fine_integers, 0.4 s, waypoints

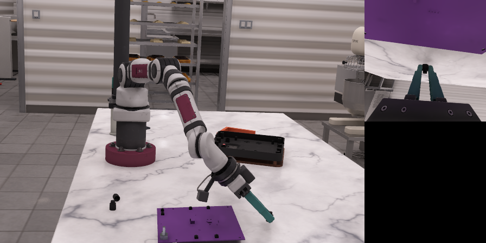R 332 -516 28, 71 0 -71, -1 100 -1, 16. Camera -8 -1574 498, 11 97 -22, 99 -10 5
33200,-51576,2774,-152,23577,-102,1551

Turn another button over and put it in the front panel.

35865,-44276,3227,-4059,27028,-1653,963
